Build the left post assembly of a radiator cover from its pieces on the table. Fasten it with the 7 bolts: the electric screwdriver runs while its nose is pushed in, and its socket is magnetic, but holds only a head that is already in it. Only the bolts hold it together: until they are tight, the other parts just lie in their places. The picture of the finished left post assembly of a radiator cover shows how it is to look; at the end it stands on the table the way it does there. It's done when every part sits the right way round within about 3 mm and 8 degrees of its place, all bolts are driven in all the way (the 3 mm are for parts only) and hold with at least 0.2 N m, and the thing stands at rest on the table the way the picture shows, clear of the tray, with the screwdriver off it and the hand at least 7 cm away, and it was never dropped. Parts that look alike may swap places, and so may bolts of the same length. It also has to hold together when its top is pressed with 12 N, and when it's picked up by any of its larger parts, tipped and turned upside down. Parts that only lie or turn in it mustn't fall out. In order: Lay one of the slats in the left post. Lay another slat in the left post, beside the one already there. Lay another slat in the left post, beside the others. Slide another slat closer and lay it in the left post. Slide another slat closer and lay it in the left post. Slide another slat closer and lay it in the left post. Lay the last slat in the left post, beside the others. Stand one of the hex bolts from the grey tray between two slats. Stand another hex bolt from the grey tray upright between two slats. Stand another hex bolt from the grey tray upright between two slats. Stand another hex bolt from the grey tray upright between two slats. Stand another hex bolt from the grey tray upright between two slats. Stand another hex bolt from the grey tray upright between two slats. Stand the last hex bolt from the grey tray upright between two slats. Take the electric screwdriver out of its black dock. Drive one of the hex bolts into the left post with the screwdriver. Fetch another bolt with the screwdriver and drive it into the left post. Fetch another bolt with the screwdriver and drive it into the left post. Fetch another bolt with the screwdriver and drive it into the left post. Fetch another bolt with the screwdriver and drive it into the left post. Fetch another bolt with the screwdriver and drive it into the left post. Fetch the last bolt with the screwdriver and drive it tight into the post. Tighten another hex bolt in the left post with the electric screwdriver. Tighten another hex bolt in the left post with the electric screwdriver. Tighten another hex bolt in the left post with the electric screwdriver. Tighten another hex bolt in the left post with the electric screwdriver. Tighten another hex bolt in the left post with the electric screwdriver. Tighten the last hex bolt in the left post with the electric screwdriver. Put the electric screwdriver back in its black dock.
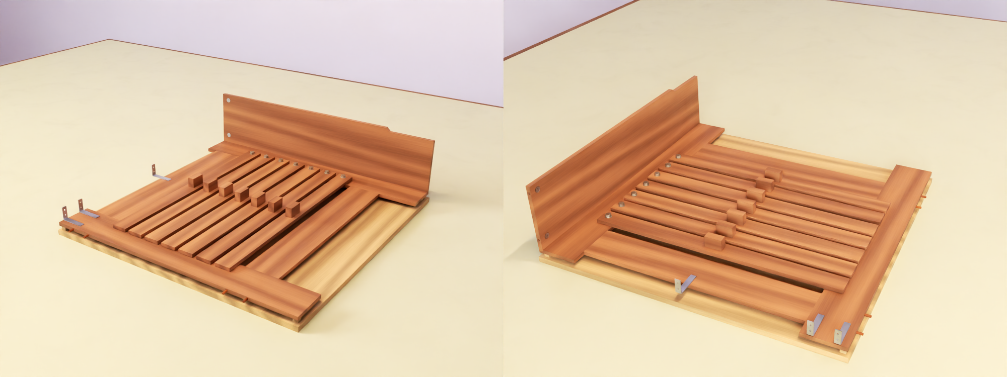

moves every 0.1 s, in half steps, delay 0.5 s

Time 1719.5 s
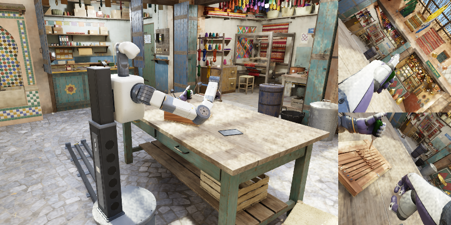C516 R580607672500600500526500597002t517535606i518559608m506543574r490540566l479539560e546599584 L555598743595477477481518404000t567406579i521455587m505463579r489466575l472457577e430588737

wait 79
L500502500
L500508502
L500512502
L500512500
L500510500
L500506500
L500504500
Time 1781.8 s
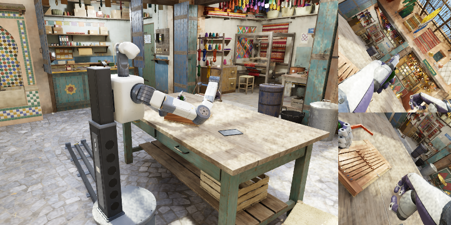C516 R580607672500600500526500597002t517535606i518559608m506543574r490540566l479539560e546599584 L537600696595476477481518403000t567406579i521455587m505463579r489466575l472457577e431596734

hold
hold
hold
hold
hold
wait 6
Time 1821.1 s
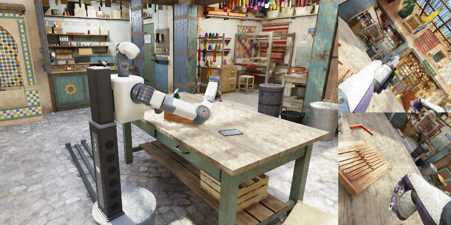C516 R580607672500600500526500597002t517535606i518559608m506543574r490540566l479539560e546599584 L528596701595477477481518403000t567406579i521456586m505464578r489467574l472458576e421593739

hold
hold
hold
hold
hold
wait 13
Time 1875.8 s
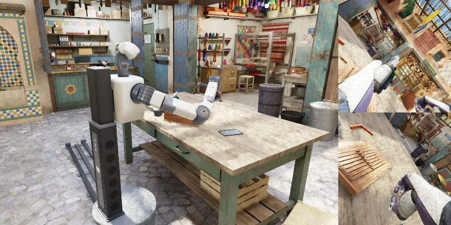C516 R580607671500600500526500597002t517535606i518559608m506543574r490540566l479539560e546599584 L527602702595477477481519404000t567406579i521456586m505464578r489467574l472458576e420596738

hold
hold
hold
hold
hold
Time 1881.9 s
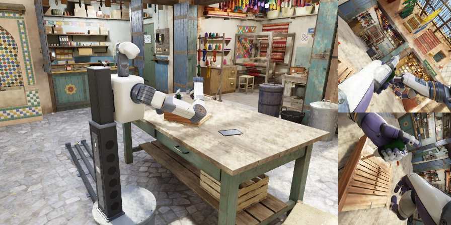C516 R555607701541587527445500584002t517535606i518559608m506543574r490540566l479539560e542602599 L532597699595477478482518403000t567406579i521456586m505464578r489468573l472458576e425595737

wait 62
L500502500
L500506500
L502510500
L502510500
L500510500
L500510500
L500508500
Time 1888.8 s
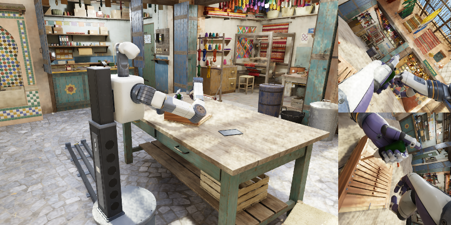C516 R554607702541586528443500582002t517535606i518559608m506543574r490540566l479539560e542602599 L532597699595477478482518403000t567406579i521456586m505464578r489468573l472458576e425595737

L500506500
L500506500
L500506500
L500508500
L500510500500502500500
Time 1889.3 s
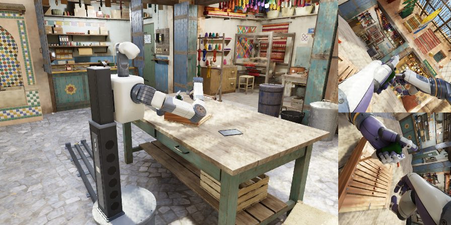C516 R554607702541586528443500582002t517535606i518559608m506543574r490540566l479539560e542602599 L532600699595477478482518403000t567406579i521456586m505464578r489468573l472458576e425596736

L498512500
L498512500500500500500
L500514502
L500512502
R500500502 L500512502e502500498
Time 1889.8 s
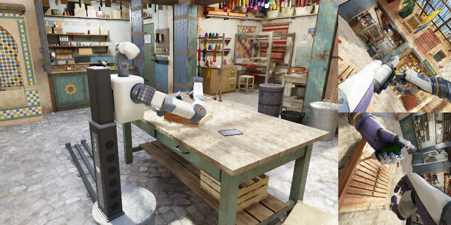C516 R554607702541586529443500582002t517535606i518559608m506543574r490540566l479539560e542602599 L532601699595477478482518403000t567406579i521456586m505464578r489468573l472458576e425597736

hold
hold
hold
hold
hold
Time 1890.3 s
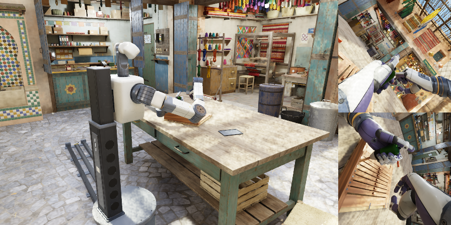C516 R554607702541586529443500582002t517535606i518559608m506543574r490540566l479539560e542602599 L532602699595477477482519404000t567406579i521456586m505464578r489468573l472458576e425598736

hold
L500510502
hold
hold
hold
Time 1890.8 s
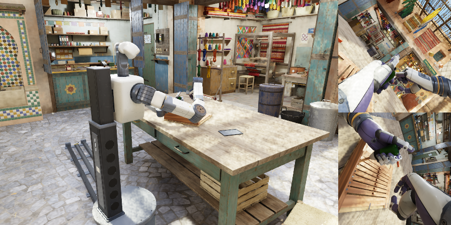C516 R554607702541586529443500582002t517535606i518559608m506543574r490540566l479539560e542601599 L532602699595477477482519404000t567406579i521456586m505464578r489468573l472458576e426597736

L498510500
hold
hold
L500510502r500500495
hold
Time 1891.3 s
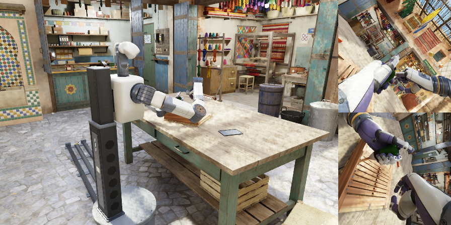C516 R554607702541586529443500582002t517535606i518559608m506543574r490540566l479539560e542601599 L532603699595477477482519404000t567406579i521456586m505464578r489468573l472458576e426597736

L500510502
hold
hold
hold
hold
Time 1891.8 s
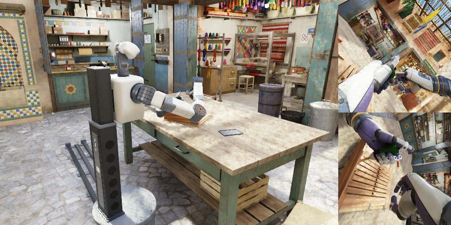C516 R554607702541586529443500582002t517535606i518559608m506543574r490540566l479539560e542601599 L532603699595477478482519404000t568406579i521456586m505464578r489468573l472457576e426597736

hold
hold
hold
hold
L500506502
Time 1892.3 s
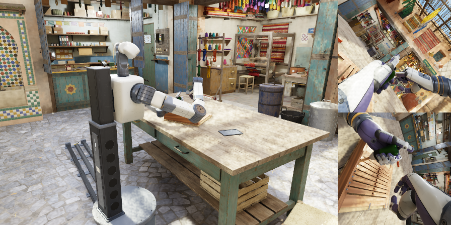C516 R554607702541586529443500582002t517535606i518559608m506543574r490540566l479539560e542601599 L532603699595477477482519404000t568406579i521456586m505464578r489468573l472457576e426597736

L500500502
L500496502
L500496502500498500500
R500500500 L500498502500496500500
L500496502500494500500
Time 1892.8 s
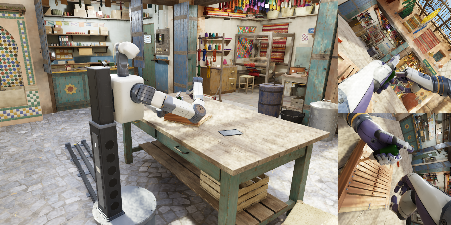C516 R554607702541586529443500582002t517535606i518559608m506543574r490540566l479539560e542601599 L532603699595477477482519404000t568406579i521456586m505464578r489468573l472457576e426597736

hold
L500494500
L498492500
L498488500
L500492500
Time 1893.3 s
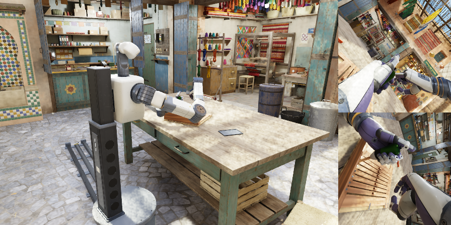C516 R554607702541586528443500582002t517535606i518559608m506543574r490540566l479539560e542601599 L532602699595477479483518403000t567406579i521456586m505464578r489468573l472458576e426597736

hold
hold
L500498498
hold
hold
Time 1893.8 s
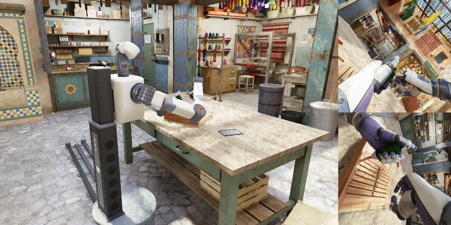C516 R554607702541586528443500582002t517535606i518559608m506543574r490540566l479539560e542601599 L532600700595477481485518403000t567406579i521456586m505464578r489468573l472458576e426597736

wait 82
R502496496500496500500 L500496500
R509488488500490500500 L500492500
R517476479500484500500 L502486498
R526464467500476500500 L506486496e510490500
R534454460500468500500 L510490492
R540450454500464500500 L514494491
R538452456500466500500 L515496489500500500500
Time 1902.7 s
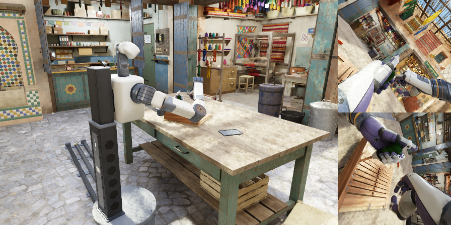C516 R554606702541586529442500581002t517535606i518559608m506543574r490540566l479539560e542601599 L532600700595477481485518403000t567406579i521456586m505464578r489468573l472458576e426597736

R534458462500470500500 L512498491
R526466469500476500500 L510498492
R517476479498482500500 L508498496
R513486487498488500500 L506498496
R506492494
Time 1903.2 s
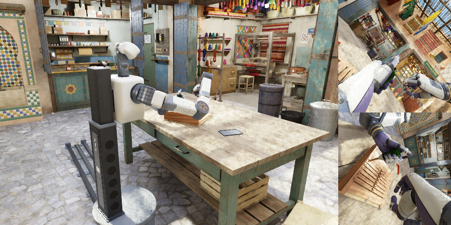C516 R562596693533586539423500564002t517535606i518559608m506543574r490540566l479539560e546595596 L535597698595477481485518403000t567406579i521456586m505464578r489468573l472458576e428596736

R500498498
hold
hold
hold
hold
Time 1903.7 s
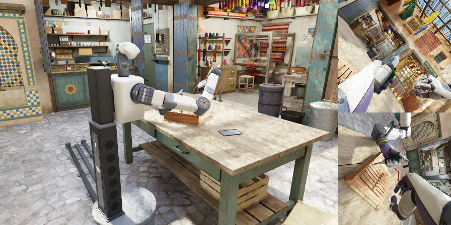C516 R567589687525586544413500550002t517535606i518559608m506543574r490540566l479539560e548589596 L537597697595476481485518403000t567406579i521456586m505464578r489468573l472458576e431597734

hold
hold
L500498500
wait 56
L500500500
L500504500
L502508500
L502510498
L500510498e504500498
L498510500
L500508500
L500508500
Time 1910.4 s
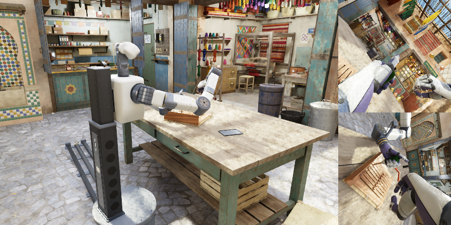C516 R567589687525586543413500550002t517535606i518559608m506543574r490540566l479539560e548589596 L537598697595476481485518403000t567406579i521456586m505464578r489468573l472458576e431597734

L500506500
L498506500
L500508500
L500510500
L500512500
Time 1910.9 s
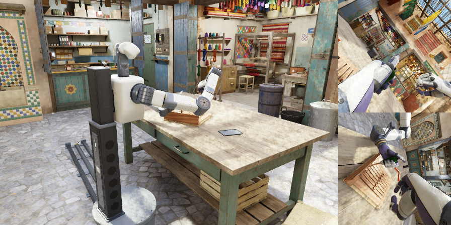C516 R567589687525586543413500550002t517535606i518559608m506543574r490540566l479539560e548589596 L537600696595476481485518403000t567406579i521456586m505464578r489468573l472458576e431598733

L500512500
L500514500500500500500
L500512502
L500512502
hold
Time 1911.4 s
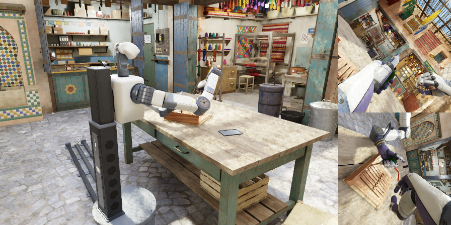C516 R567589687526586543413500550002t517535606i518559608m506543574r490540566l479539560e548589596 L537601696595477480485519403000t567406579i521456586m505464578r489468573l472458576e431598733

hold
hold
hold
hold
hold
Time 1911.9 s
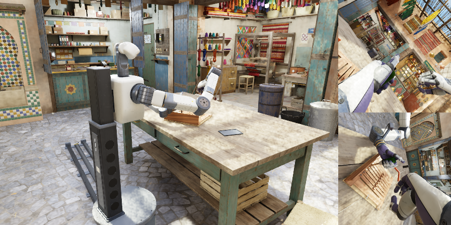C516 R567589687526586543413500550002t517535606i518559608m506543574r490540566l479539560e548589596 L537602696595477480485519403000t567406579i521456586m505464578r489468573l472458576e431599733

hold
hold
L500510502
hold
hold
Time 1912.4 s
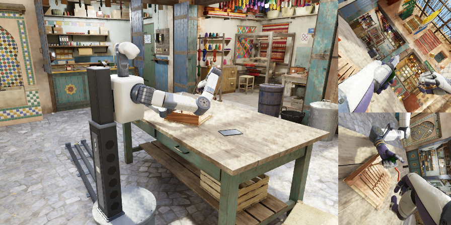C516 R567589687526586543413500550002t517535606i518559608m506543574r490540566l479539560e548589596 L537602696595477480485519403000t567406579i521456586m505464578r489468573l472458576e431599733

hold
Lm500499494
hold
hold
hold
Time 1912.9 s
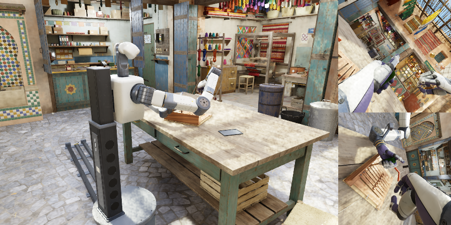C516 R567589687526586543413500550002t517535606i518559608m506543574r490540566l479539560e548589596 L537603696595477481485519403000t568406579i521456587m505464578r489468573l472457576e432599733

hold
hold
hold
hold
hold
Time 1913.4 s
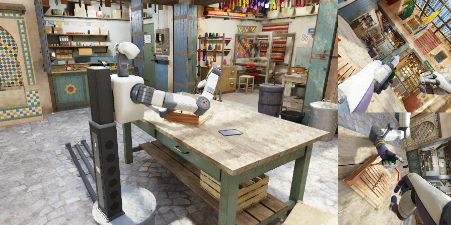C516 R567589687526586543413500550002t517535606i518559608m506543574r490540566l479539560e548589596 L537603696595477480485519403000t568406579i521456586m505465578r489468573l472457576e431599733

hold
hold
hold
hold
hold
